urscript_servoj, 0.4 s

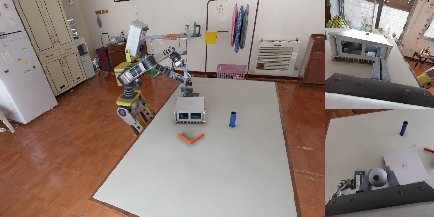R joints 121 16 -98 98 -95 80 -101, 490 1 329, 58 4 -82, 8 -100 1, 35. L joints 36 41 -54 80 -37 60 -99, 450 73 86, -1 -100 -9, -100 1 0, 2. Torso joints 358. Base. Camera 768 -1410 873, -29 80 -52, 95 29 -9
servoj([2.1195, 0.2871, -1.7039, 1.7180, -1.6531, 1.3913, -1.7656]) # right
rq_move(175) # right
servoj([0.6351, 0.7136, -0.9381, 1.3984, -0.6506, 1.0461, -1.7225]) # left
rq_move(250) # left
set_torso([0.358])
set_base([0.000, 0.000, 0.0000])

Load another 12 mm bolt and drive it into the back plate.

servoj([2.0911, 0.1739, -1.7405, 1.7807, -1.7056, 1.3639, -1.5877]) # right
rq_move(221) # right
servoj([0.6369, 0.7010, -0.9468, 1.4114, -0.6621, 1.0176, -1.7084]) # left
rq_move(246) # left
set_torso([0.359])
set_base([0.000, 0.000, 0.0005])
